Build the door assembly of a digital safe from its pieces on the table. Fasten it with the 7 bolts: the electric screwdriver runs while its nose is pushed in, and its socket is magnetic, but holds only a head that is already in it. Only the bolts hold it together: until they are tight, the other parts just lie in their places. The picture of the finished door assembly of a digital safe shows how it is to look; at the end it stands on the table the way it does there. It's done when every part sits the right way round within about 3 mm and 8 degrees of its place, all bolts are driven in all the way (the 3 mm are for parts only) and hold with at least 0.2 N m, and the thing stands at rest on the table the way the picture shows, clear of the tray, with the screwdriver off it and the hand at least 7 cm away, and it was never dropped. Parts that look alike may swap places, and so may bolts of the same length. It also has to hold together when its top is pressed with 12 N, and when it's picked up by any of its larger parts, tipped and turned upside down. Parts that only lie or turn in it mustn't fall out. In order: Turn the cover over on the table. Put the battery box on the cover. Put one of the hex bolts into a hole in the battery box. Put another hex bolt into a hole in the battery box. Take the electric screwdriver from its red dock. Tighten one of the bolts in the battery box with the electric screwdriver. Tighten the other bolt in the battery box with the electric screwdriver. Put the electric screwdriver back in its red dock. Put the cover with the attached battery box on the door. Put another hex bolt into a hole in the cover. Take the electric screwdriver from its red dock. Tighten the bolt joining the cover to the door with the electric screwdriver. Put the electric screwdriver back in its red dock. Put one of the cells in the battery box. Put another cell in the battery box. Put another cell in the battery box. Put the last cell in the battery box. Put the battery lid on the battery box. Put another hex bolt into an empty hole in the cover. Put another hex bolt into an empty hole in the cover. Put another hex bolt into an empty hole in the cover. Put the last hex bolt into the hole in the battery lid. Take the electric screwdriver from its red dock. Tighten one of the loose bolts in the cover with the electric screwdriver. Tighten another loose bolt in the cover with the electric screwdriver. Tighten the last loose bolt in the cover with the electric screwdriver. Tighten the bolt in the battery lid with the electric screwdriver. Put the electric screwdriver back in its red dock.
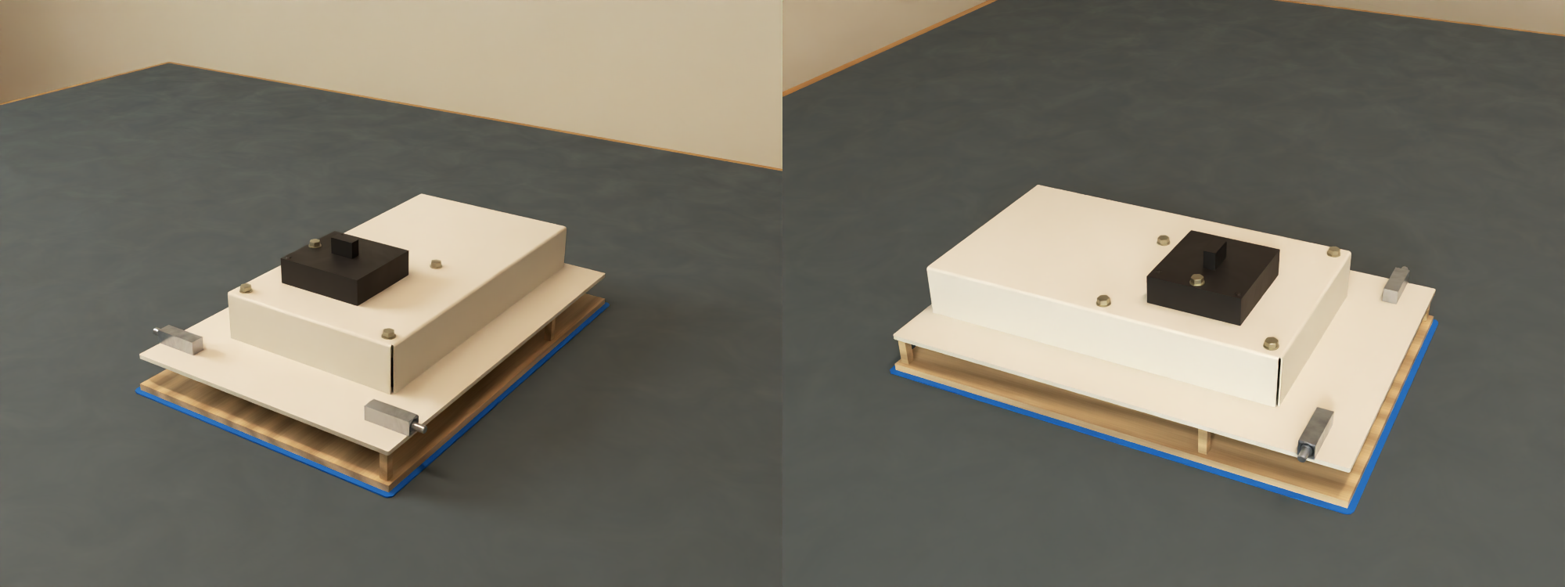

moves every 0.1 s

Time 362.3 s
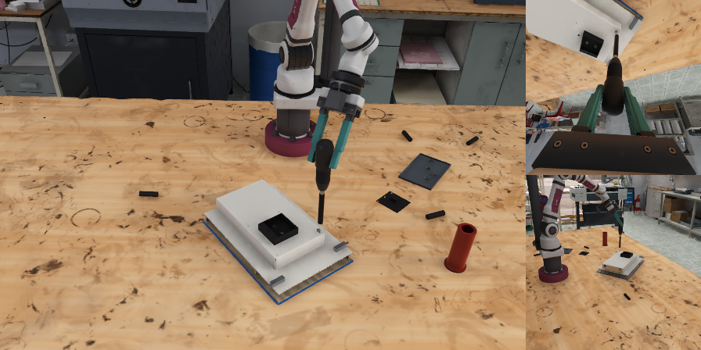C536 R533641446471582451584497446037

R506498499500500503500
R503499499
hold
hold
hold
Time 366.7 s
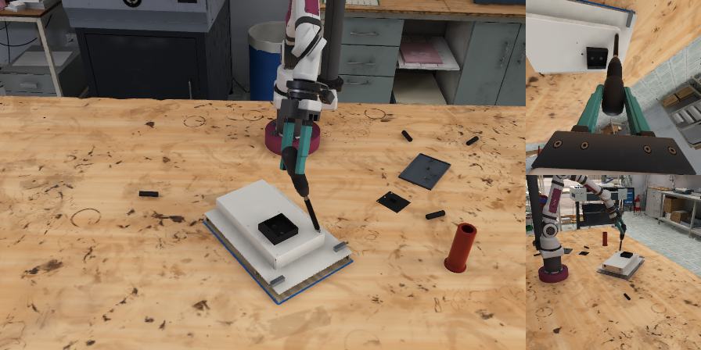C536 R518648451487587452562469428037

R501500500
R501501500
R501501500
R501501500
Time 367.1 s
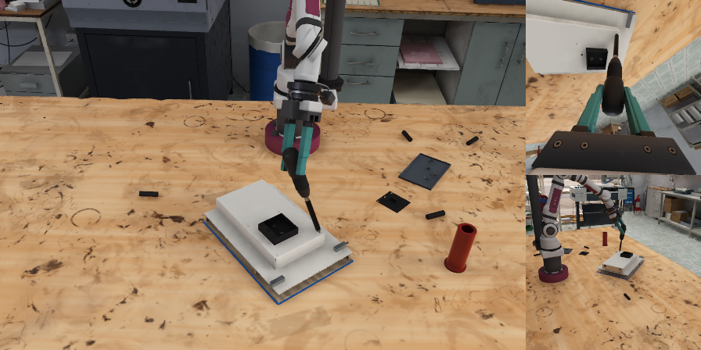C536 R518649451487587452562469428037

R500501500
R500501500
R501501500
R501502500
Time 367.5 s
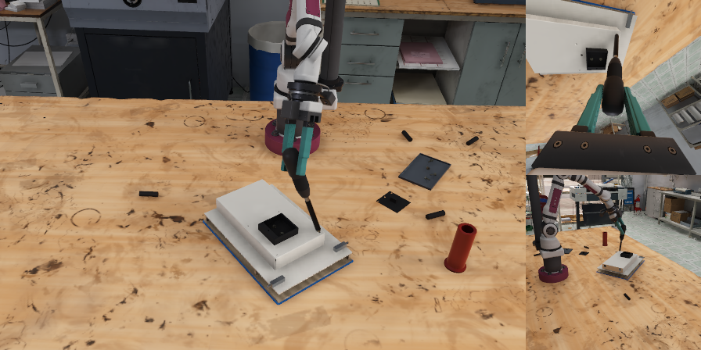C536 R518649451487587452562470427037

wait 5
R500500500
R500499500
R499499500
hold
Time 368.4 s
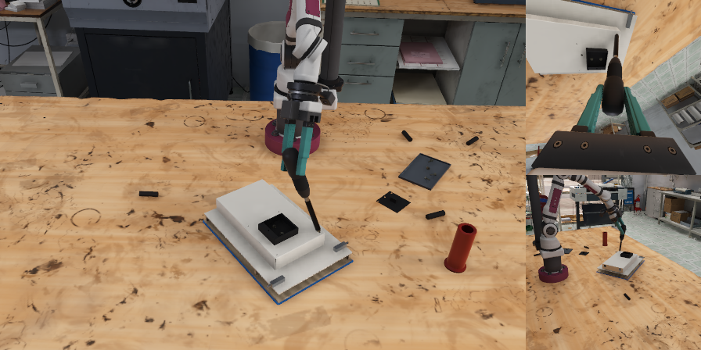C536 R518649451487587452562469428037

R500500500
hold
R500501500
hold
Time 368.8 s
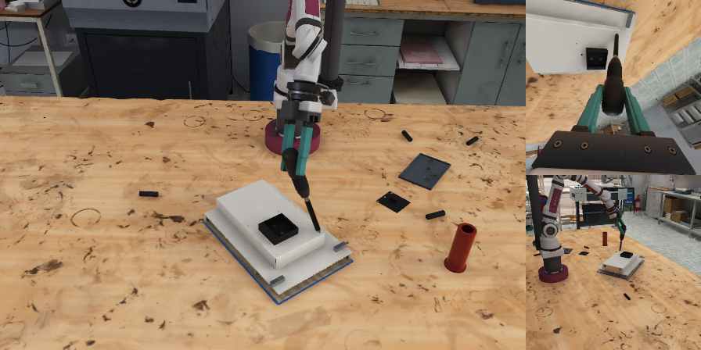C536 R518649451487587452562469428037

hold
R501502500
hold
hold
R500501500
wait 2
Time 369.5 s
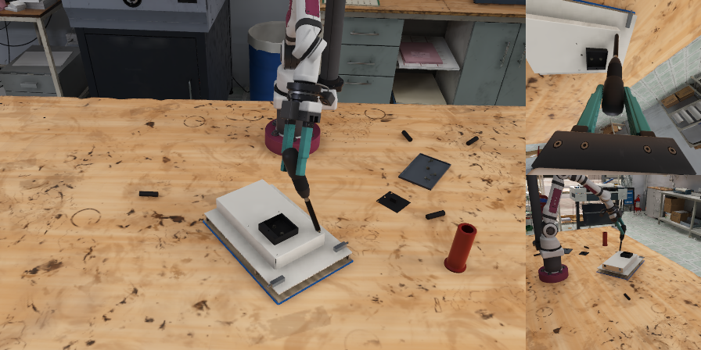C536 R518649451487587452562469428037

R500500500
R499499500
R499499500
R499499501
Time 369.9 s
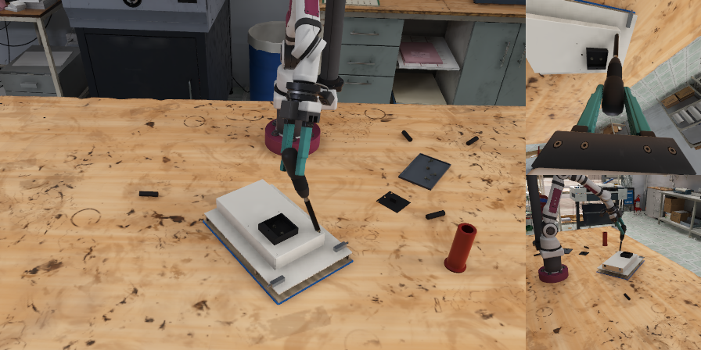C536 R518649451487587452562469427037

R500499501
R501500500
R502501500
R502502500
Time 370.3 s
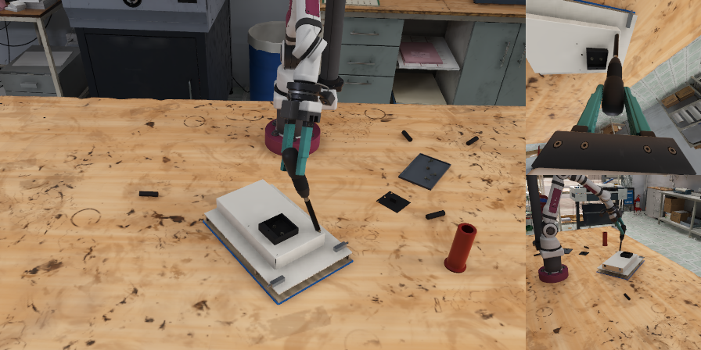C536 R518649451487587452562469428037

hold
R501503499
hold
hold
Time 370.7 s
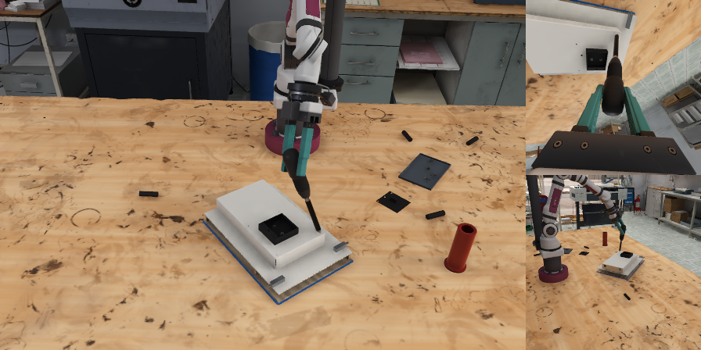C536 R519650451487587452562469428037

hold
R500500500
hold
R499499500
hold
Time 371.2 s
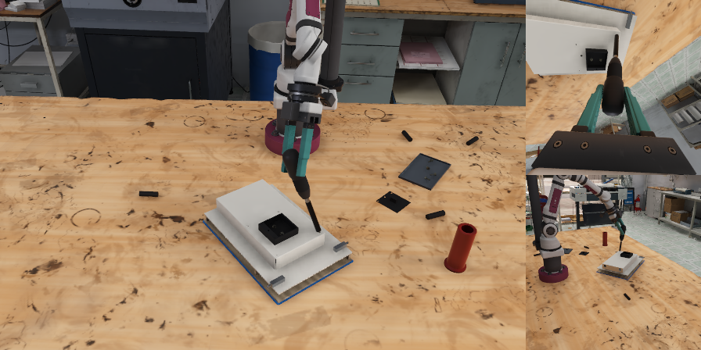C536 R518650451487587452562469428037

hold
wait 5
R500501501
R502501500500500501500
R504500500501500503500
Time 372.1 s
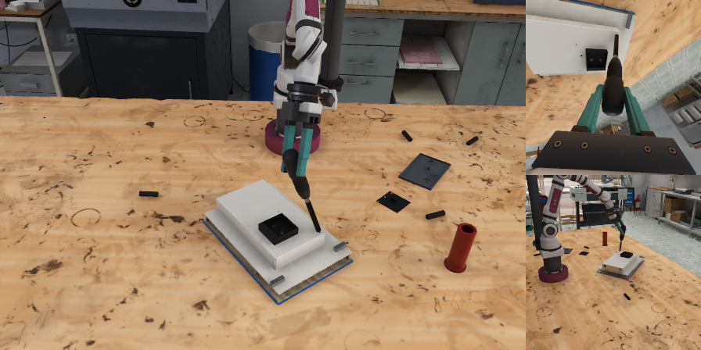C536 R519650451487587452562469428037

R505499499501500503500
R505499499501499503500
R505499498501499503500
R505500499501500503500
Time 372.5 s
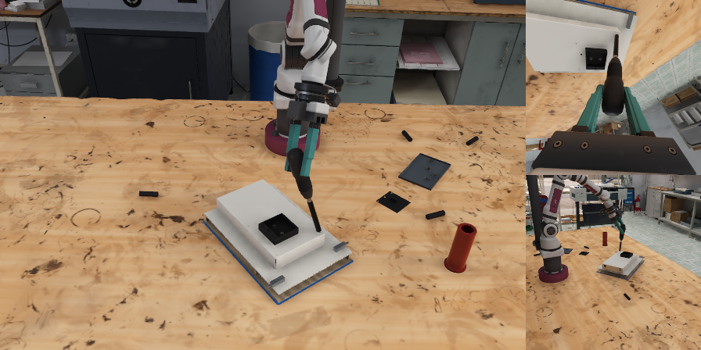C536 R521649450483587453563473427037

R505500499501500503500
R504500498502500503500
R504500498502500503500
R505500499501500503500
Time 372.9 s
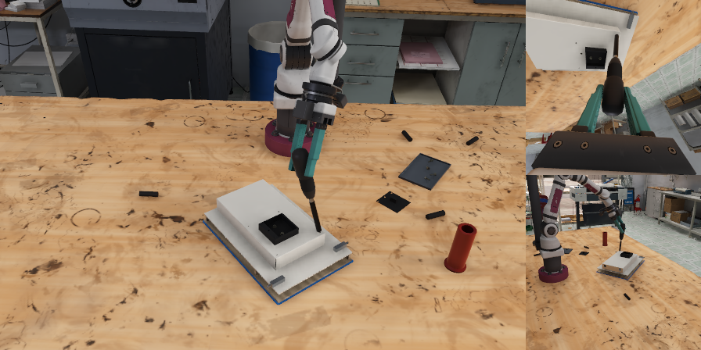C536 R523648450479587455564477427037

R505500499501500504500
R505500499501499504500
R504500499501499503500
R505500498501500503500
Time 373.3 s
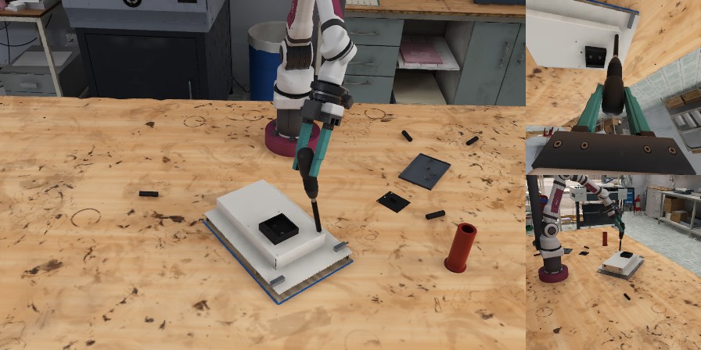C536 R524648449475586455565481427037

R505500499502500503500
R505500499501500503500
R505500499501500503500
R504500499502500503500
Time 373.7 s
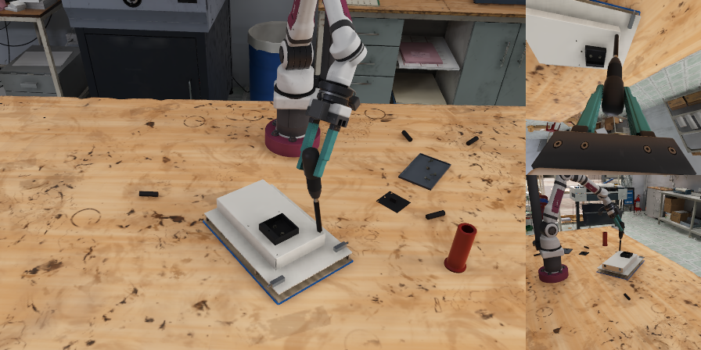C536 R527647448470585457566486426037

R505500499502500503500
R505501499501500503500
R505501498501499503500
R505500498502499503500
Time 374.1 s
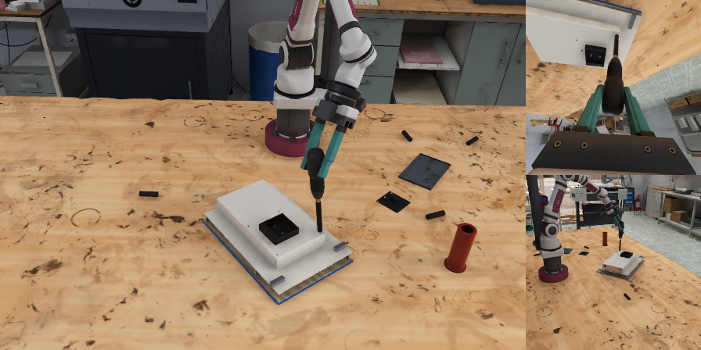C536 R529647448466584458567490426037

R505500498502500503500
R505501499501500503500
R505501499501500503500
R505500499501500503500
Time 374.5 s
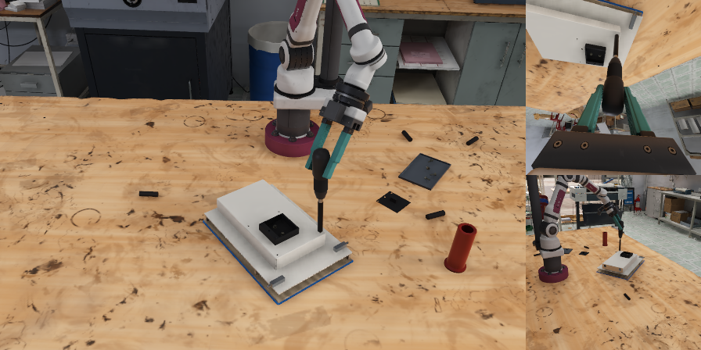C536 R531646447462583459567494426037

R505500499501500503500
R505500498501500503500
R505500498501500503500
R504500499501499502500
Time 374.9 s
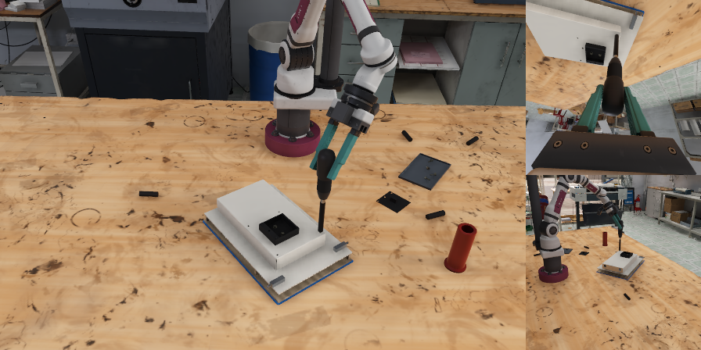C536 R533646446458582461567499426037

hold
R501501499
hold
R500502500
